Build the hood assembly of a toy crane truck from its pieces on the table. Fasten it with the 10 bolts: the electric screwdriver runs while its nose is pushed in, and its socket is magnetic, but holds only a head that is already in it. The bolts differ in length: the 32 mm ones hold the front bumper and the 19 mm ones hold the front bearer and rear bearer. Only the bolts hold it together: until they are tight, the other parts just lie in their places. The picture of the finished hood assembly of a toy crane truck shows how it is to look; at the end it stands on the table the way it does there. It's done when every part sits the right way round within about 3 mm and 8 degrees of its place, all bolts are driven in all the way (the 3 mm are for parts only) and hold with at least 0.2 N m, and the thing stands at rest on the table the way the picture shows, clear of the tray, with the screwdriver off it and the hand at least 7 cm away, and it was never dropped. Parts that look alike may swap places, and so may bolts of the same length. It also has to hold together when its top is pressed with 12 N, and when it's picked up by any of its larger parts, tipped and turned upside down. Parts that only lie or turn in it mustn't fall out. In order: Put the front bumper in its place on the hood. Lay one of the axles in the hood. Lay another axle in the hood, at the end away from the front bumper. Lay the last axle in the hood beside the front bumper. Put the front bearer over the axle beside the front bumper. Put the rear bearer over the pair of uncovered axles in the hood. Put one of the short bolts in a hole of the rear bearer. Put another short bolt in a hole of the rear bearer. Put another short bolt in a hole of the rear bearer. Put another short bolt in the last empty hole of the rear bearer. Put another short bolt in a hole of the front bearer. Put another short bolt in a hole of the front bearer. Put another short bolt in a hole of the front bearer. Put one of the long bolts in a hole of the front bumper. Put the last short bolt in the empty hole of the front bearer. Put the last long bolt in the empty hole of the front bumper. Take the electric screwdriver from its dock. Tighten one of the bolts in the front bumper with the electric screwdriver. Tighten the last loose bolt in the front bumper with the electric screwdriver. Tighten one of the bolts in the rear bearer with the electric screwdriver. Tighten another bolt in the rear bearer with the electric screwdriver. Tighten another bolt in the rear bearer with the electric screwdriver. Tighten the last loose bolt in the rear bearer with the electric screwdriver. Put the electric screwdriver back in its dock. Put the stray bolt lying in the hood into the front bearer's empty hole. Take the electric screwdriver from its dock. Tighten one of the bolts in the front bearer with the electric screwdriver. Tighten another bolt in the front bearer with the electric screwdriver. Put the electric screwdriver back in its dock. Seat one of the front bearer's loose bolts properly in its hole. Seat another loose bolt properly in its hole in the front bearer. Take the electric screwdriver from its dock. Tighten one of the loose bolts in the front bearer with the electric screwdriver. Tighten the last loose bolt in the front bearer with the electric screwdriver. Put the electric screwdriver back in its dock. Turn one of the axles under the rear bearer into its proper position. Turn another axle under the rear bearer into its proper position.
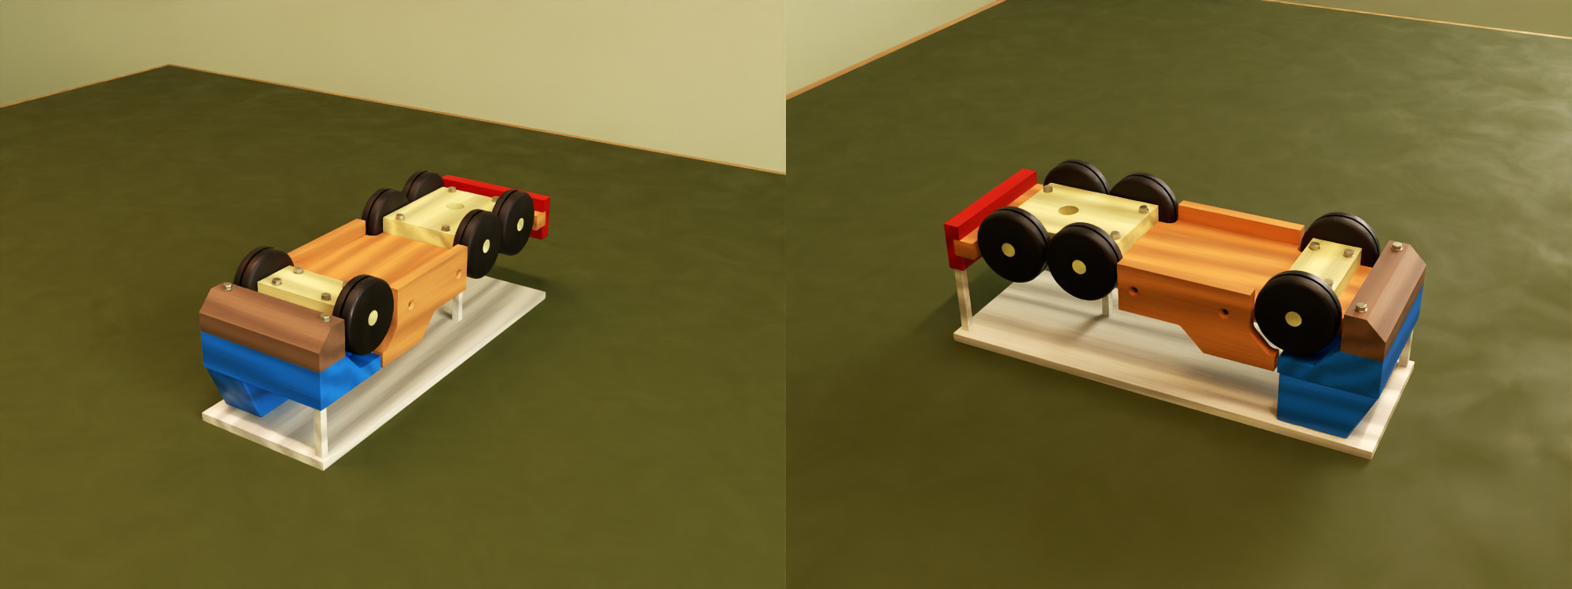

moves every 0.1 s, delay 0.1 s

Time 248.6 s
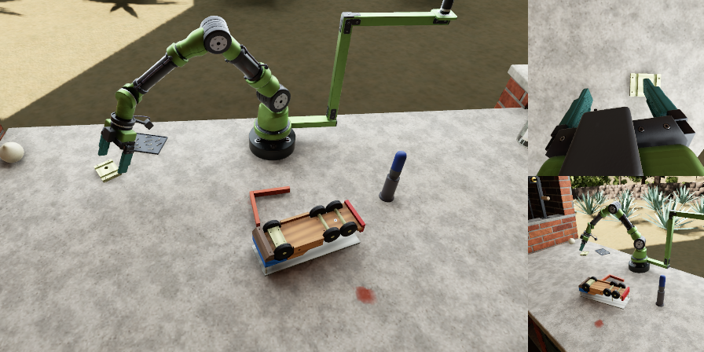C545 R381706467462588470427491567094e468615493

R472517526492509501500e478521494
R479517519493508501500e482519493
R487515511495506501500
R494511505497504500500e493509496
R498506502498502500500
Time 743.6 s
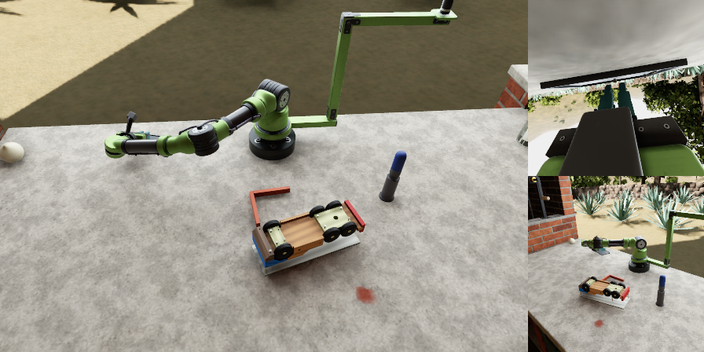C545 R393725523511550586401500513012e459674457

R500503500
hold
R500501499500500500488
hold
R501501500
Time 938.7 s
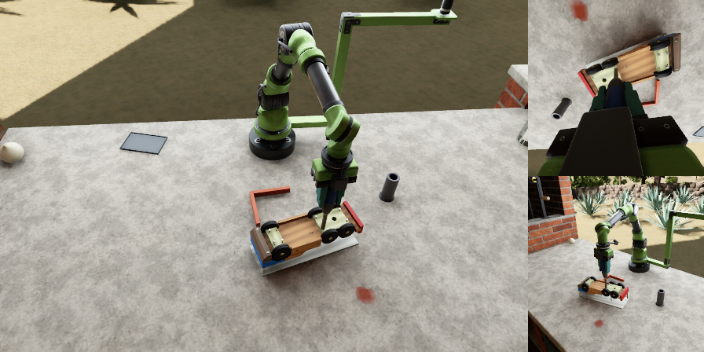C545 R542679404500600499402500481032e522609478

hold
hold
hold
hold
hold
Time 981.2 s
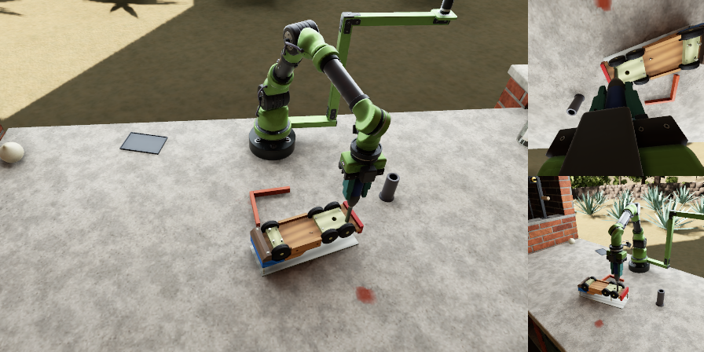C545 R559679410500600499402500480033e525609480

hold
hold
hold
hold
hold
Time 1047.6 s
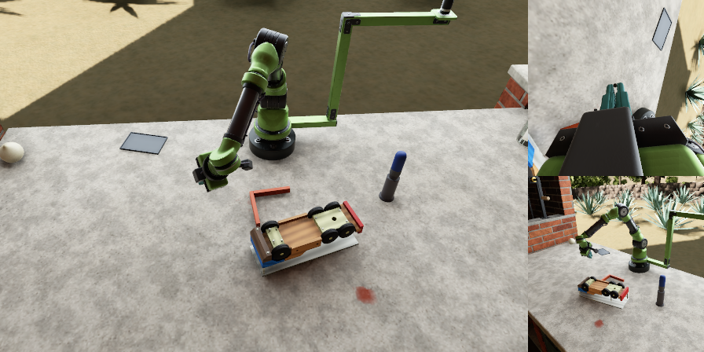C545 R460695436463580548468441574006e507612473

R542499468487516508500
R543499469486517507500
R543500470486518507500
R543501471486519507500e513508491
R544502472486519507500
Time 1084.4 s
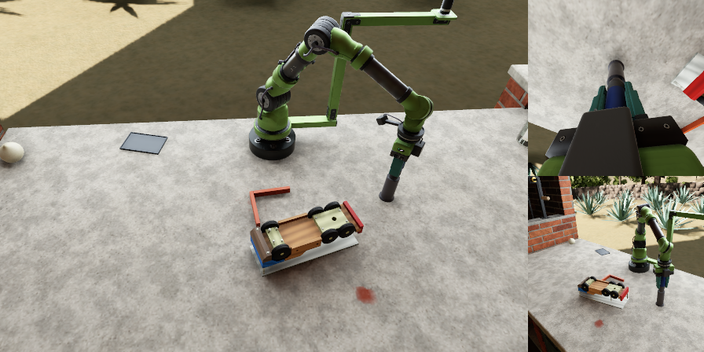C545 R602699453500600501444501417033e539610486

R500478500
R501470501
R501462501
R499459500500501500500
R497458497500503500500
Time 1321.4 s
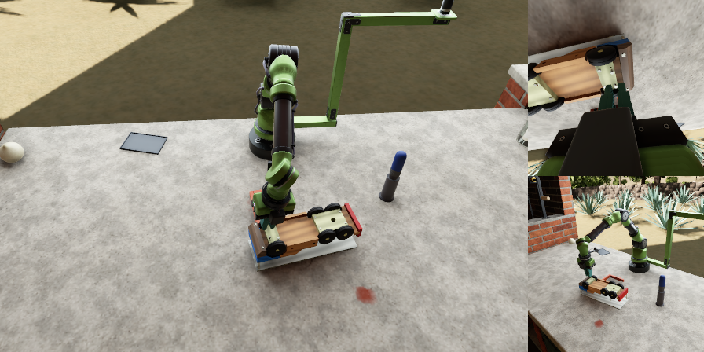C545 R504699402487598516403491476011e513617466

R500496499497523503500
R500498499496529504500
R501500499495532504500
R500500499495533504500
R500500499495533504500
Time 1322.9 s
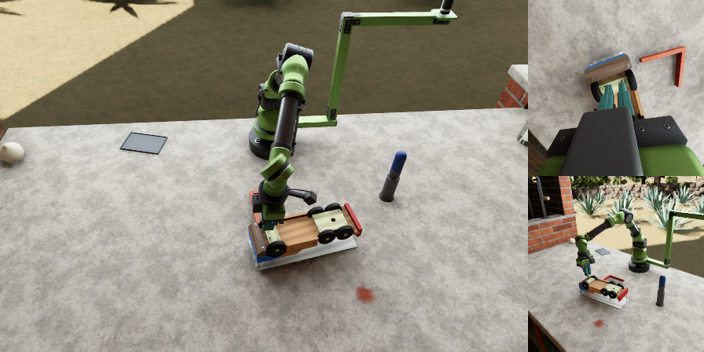C545 R504698400492599512494487599011e521618466

R500500499497533503500
R500500499496533503500
R500500499496534503500
R500500499497534502500
R500500498497533502500
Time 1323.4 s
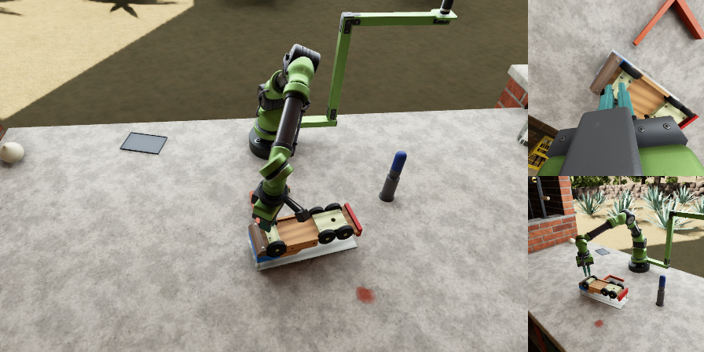C545 R504698399494599510554495584011e525619466

R500500499498531502500
R500501499498527502500
R500504499498520502500
R500507500499510501500
R500507501500503500500
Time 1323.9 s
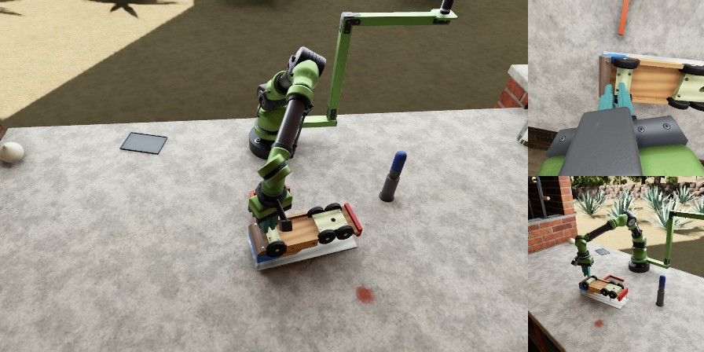C545 R504699399495599509587500550011e529620465

hold
R500501500500500500500
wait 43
R500501499
R501503499
R501505498
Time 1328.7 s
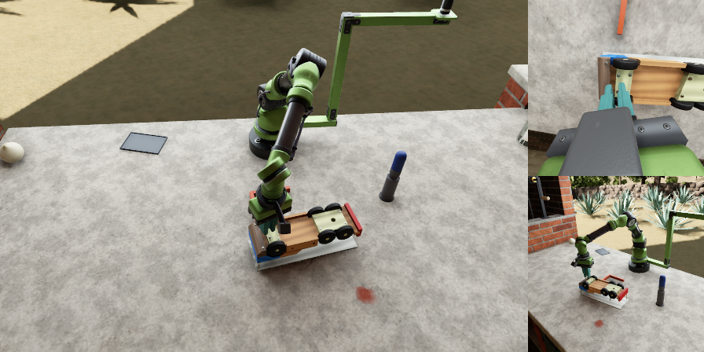C545 R504701399495599509587500549011e529621465

R502508498
R501509498
R501508499
R500505499
hold
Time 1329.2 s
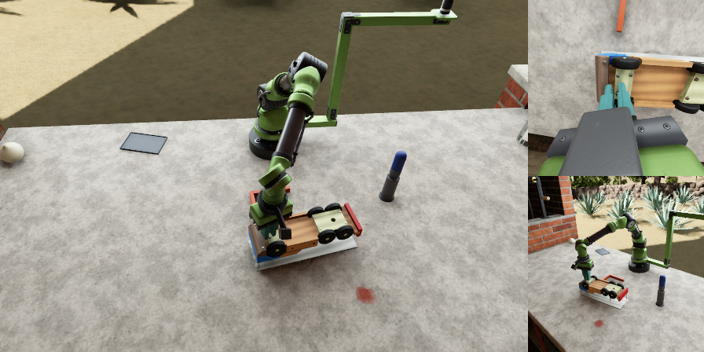C545 R505705398495599510587500549011e530623463

hold
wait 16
R500501500
R500502500
R500502500
R500502500
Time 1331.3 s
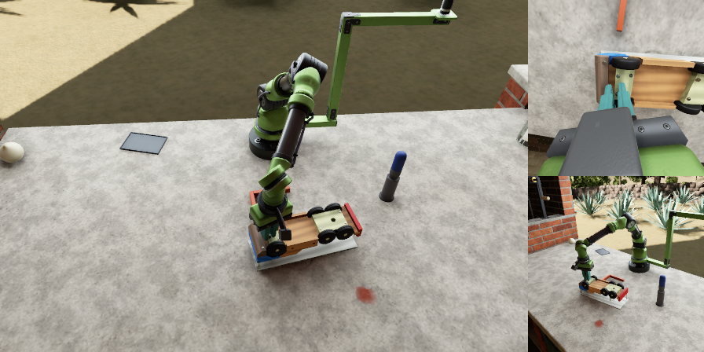C545 R505705398495599509587500549011e530623463

R500502500
R500503500
hold
hold
hold
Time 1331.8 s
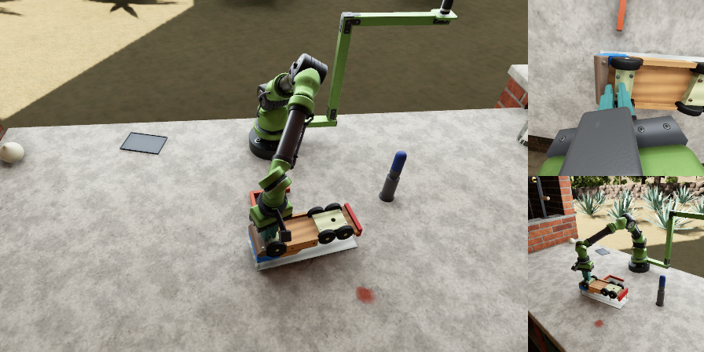C545 R505706398495599509587500549011e530623463

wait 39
R500500500500500500489
hold
hold
hold
hold
hold
hold
hold
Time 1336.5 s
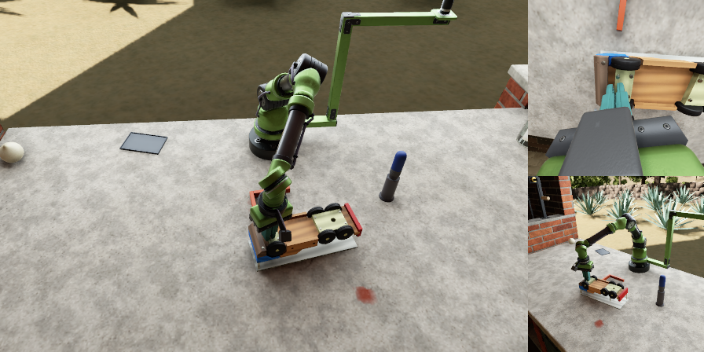C545 R505706398495599510587500549006e530623463

hold
hold
hold
hold
hold
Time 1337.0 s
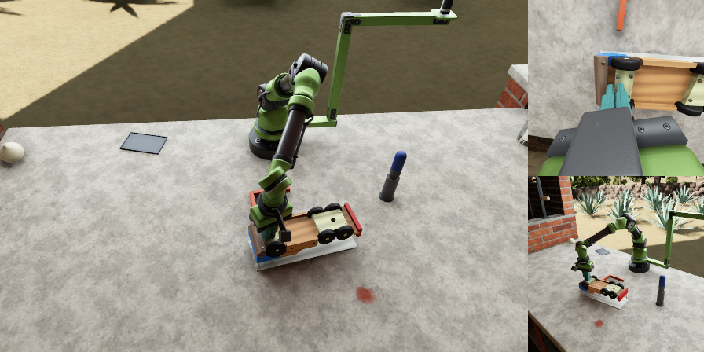C545 R505706398495599509587500549006e530623463

hold
hold
hold
hold
hold
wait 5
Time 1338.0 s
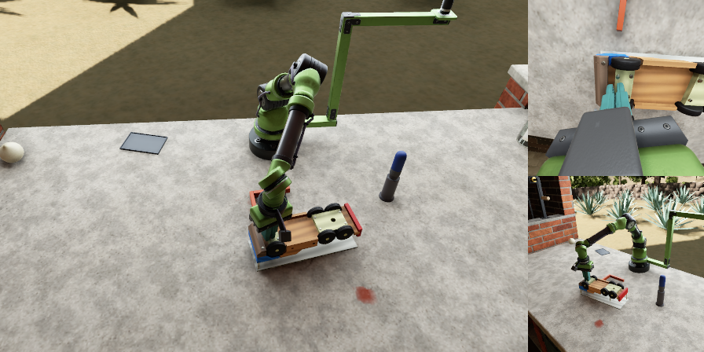C545 R505706398495599509587500549006e530623463

hold
hold
hold
hold
hold
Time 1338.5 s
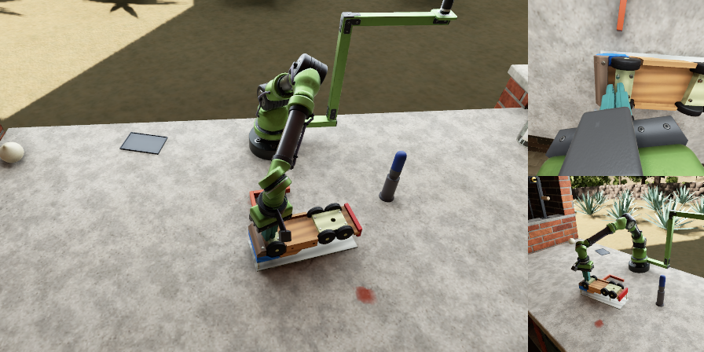C545 R505706398495599509587500549006e530623463

hold
hold
R500499500
hold
hold
hold
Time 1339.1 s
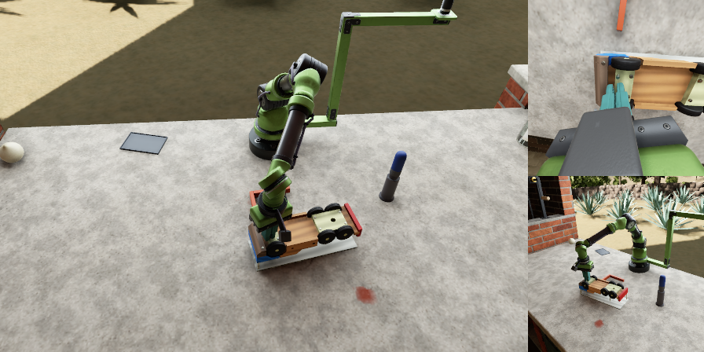C545 R505706398495599510587500549006e530623463

hold
hold
R500499500
hold
hold
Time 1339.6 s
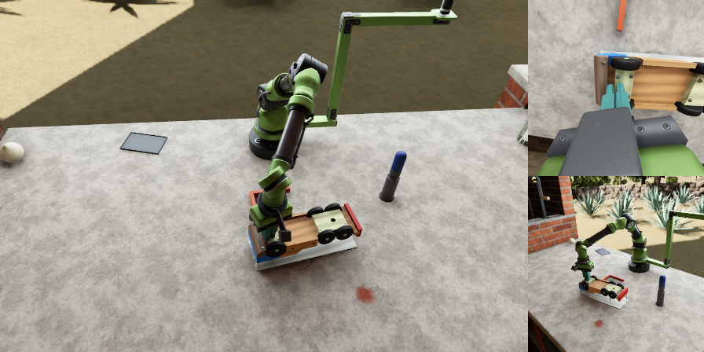C545 R505706398495599510587500549006e530623463

hold
hold
R500499500
hold
hold
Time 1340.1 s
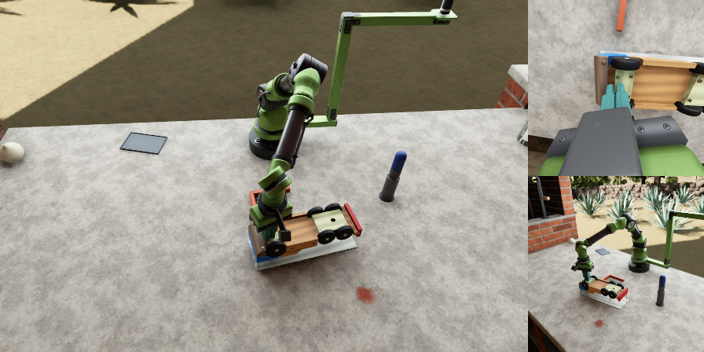C545 R505706398495599509587500549006e530623463

hold
hold
R501498500
hold
hold
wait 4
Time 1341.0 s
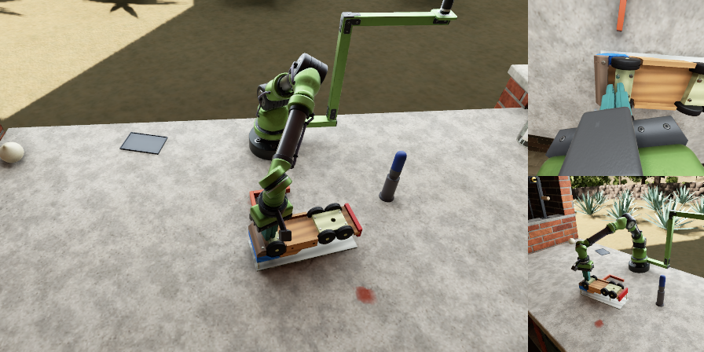C545 R505706398495599510587500549006e530623463

R500498500
hold
hold
hold
hold
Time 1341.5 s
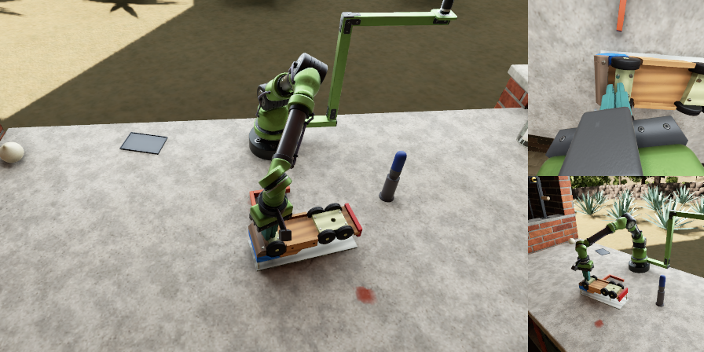C545 R505706398495599510587500549006e530623463

hold
hold
hold
hold
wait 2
R500499500
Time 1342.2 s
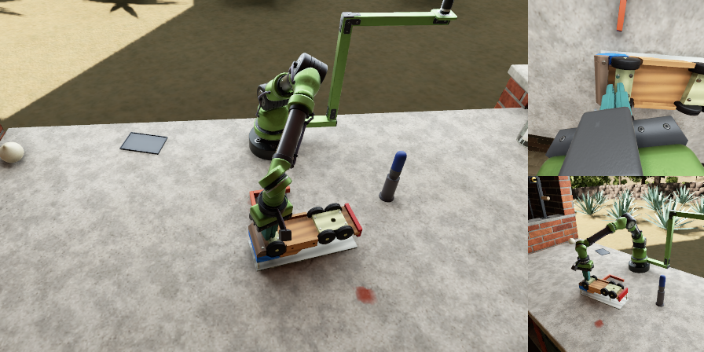C545 R505706398495599509587500549006e530623463

hold
hold
R500499500
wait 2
R500498500
hold
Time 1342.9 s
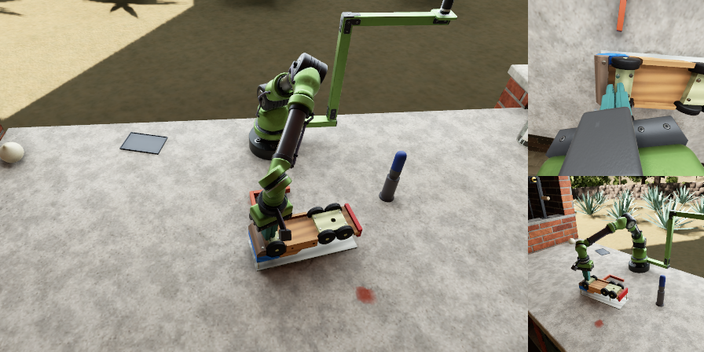C545 R505706398495599510587500549006e530623463

hold
hold
hold
hold
hold
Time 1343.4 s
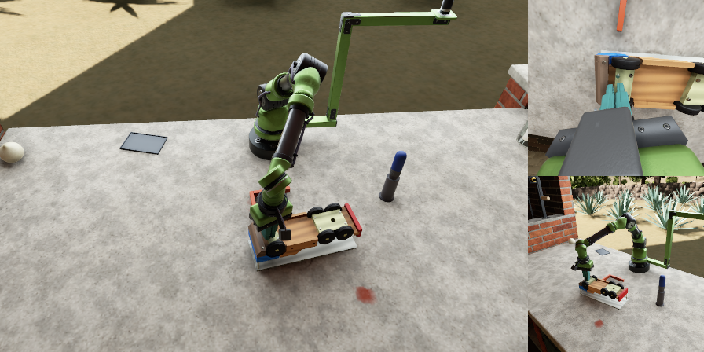C545 R505705398495599509587500549006e530623463

hold
hold
hold
R500499500
hold
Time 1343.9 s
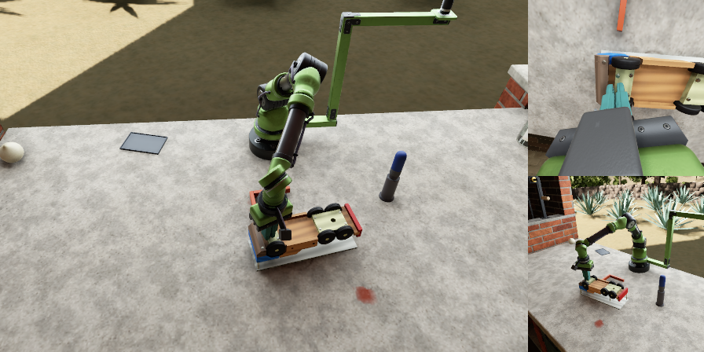C545 R505705398495599509587500549006e530623463

hold
hold
hold
hold
hold
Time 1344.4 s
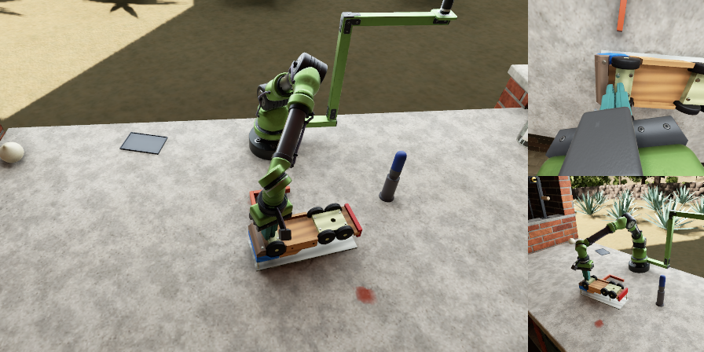C545 R505705398495599509587500549006e530623463

hold
hold
hold
hold
hold
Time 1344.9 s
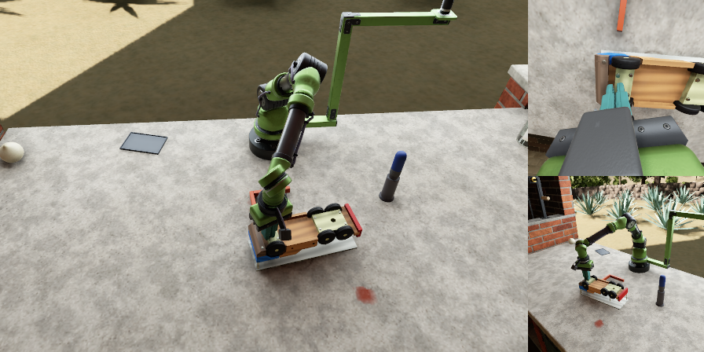C545 R505705398495599509587500549006e530623463

hold
hold
hold
hold
hold
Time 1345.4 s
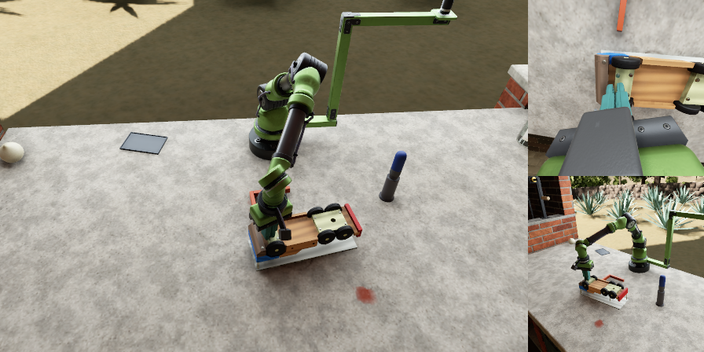C545 R505705398495599509587500549006e530623463

hold
hold
hold
hold
hold
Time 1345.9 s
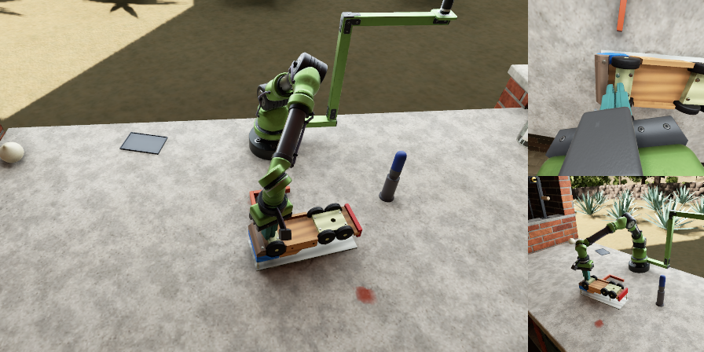C545 R505705398495599509587500549006e530623463

hold
hold
hold
hold
hold
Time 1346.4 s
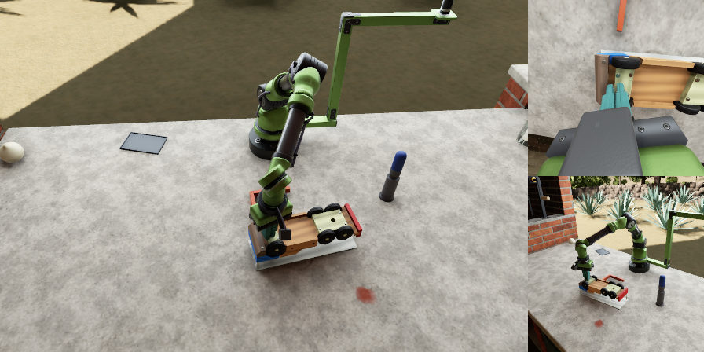C545 R505705398495599509587500549006e530623463

hold
hold
hold
hold
hold
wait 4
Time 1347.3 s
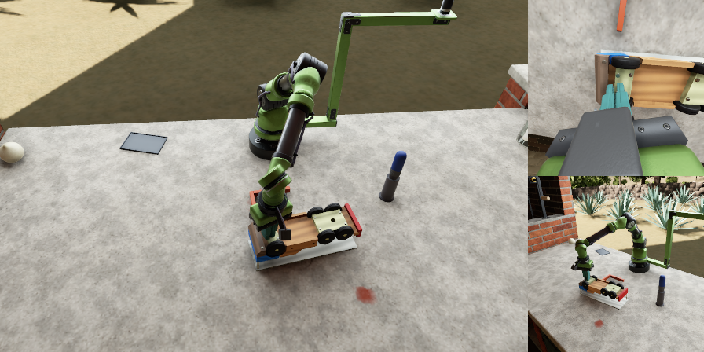C545 R505705398495599510587499549006e530623463

hold
hold
hold
hold
hold
hold
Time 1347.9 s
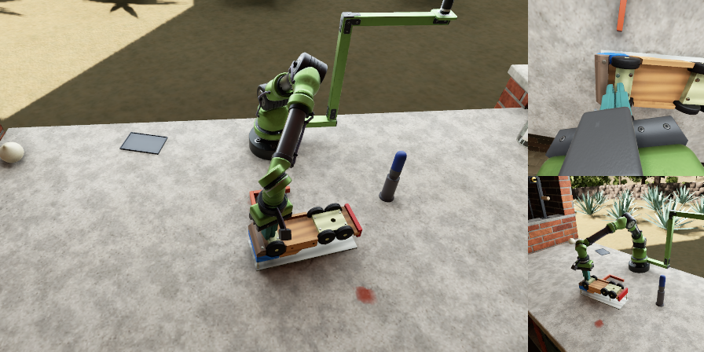C545 R505705398495599510587500549006e530623463

hold
hold
hold
hold
hold
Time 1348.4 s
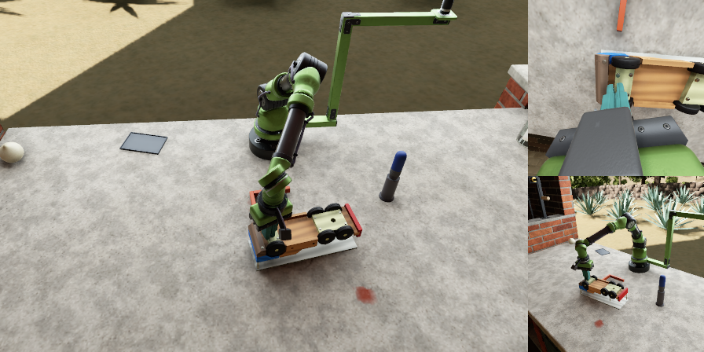C545 R505705398495599509587500550005e530623463

hold
hold
hold
R500500500500500500515
R500500500500500500506
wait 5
R500501500499502500500
R500501500498504499500
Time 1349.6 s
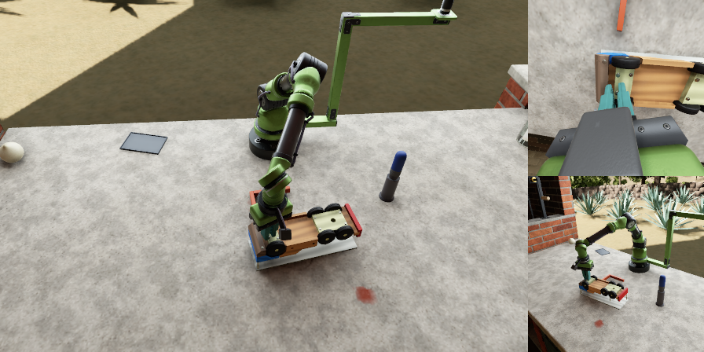C545 R505705398495599509587500549011e530623463

R500501500496506498500
R500502500495508498500
R501502500495508498500
R500502500496506498500
R500501500497504498500
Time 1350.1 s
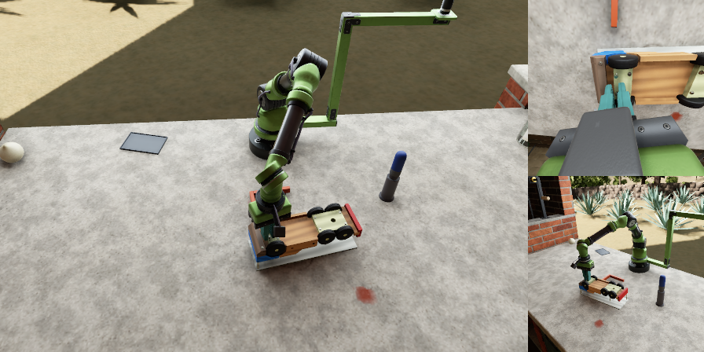C545 R505706398499600502593500538011e530621465

hold
hold
hold
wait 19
R500501501
R500502501
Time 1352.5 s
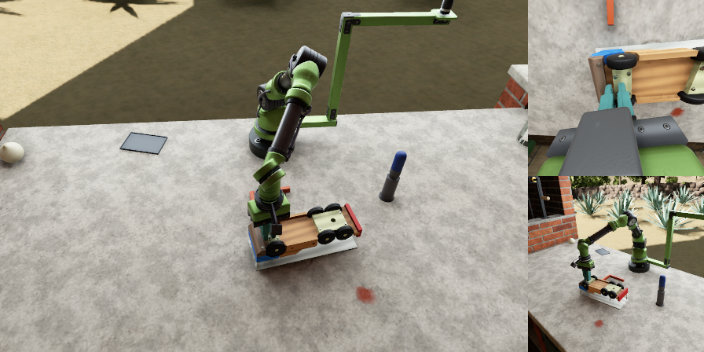C545 R505706398500600500593500536011e529620466

R500502500
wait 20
R500500500500500500489
hold
hold
hold
hold
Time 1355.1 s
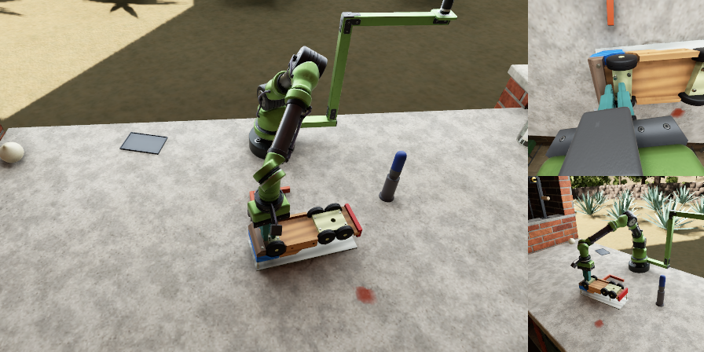C545 R505707398500600500593499536008e530620466

hold
hold
hold
hold
hold
R500500500
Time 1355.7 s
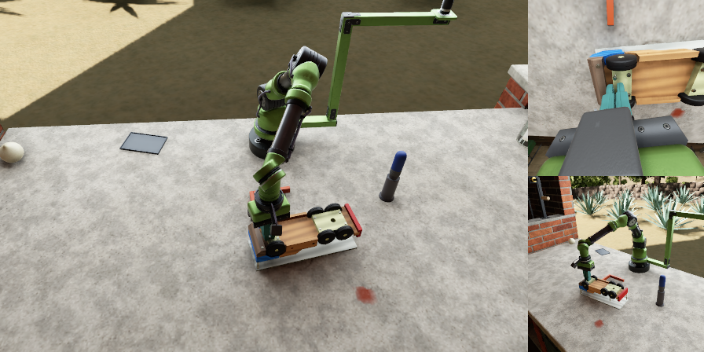C545 R505707398501600500593499536006e530620466

hold
hold
hold
R500500500499500500500
R500500500495500498500
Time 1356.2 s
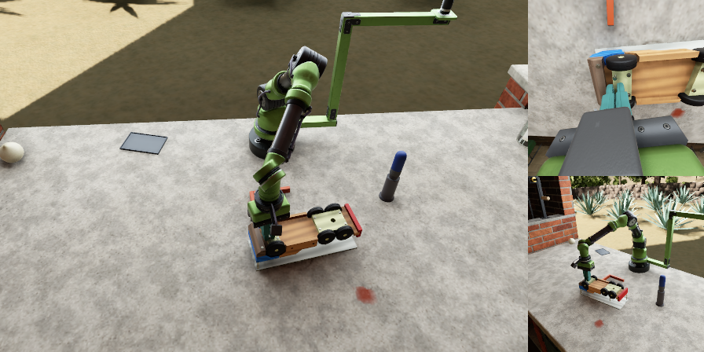C545 R505707398500600500593499536006e530620466

R500500500491500497500
R500500500489500496500
R500500501489500496500
R500500501489501496500
R500501501490500495500
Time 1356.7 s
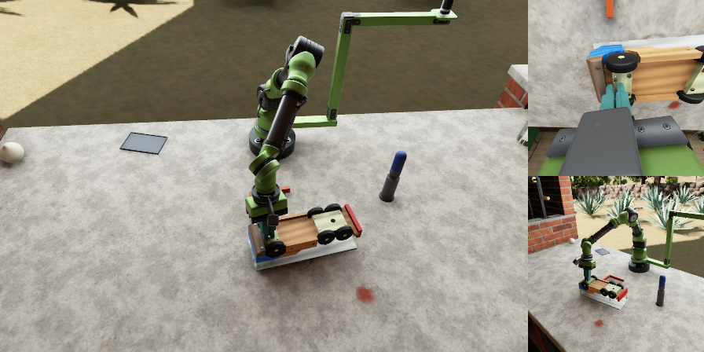C545 R505707398506598483593500536007e527614473

R500501501494500497500
hold
hold
hold
hold
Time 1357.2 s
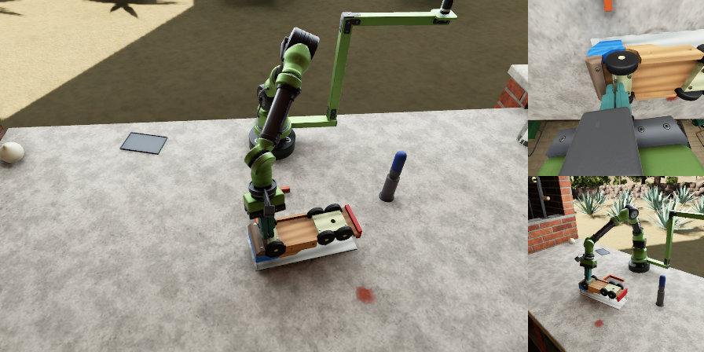C545 R505706398509597476594500535006e525612475

hold
hold
hold
hold
hold
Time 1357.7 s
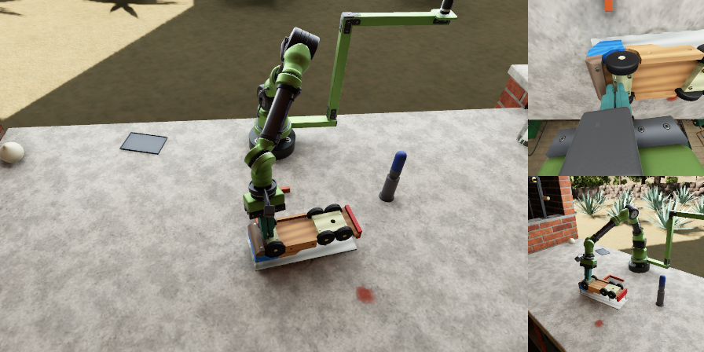C545 R505706398509597476594500535007e525612474

hold
hold
hold
hold
hold
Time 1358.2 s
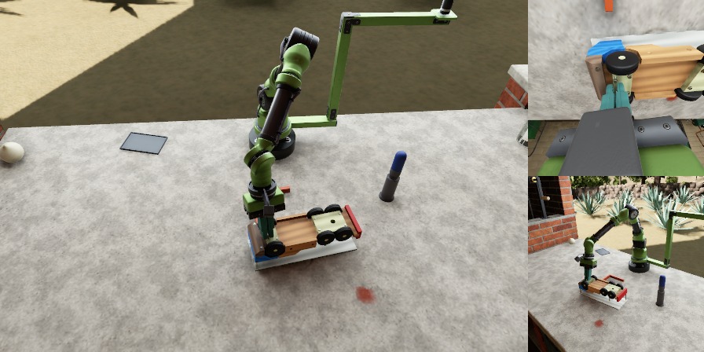C545 R505706398509597476594500535007e525612474

hold
hold
hold
hold
hold
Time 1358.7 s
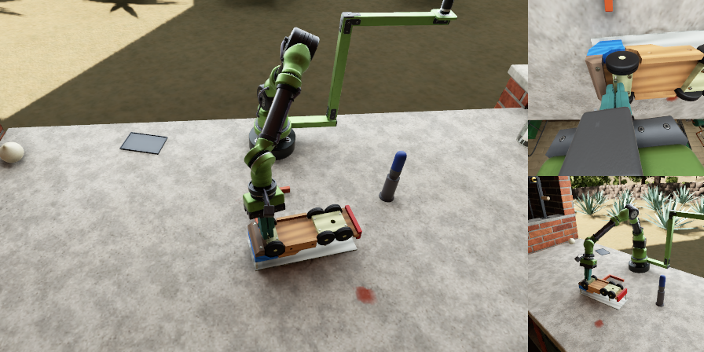C545 R505706398509597476594500535007e525612475

hold
hold
hold
hold
hold
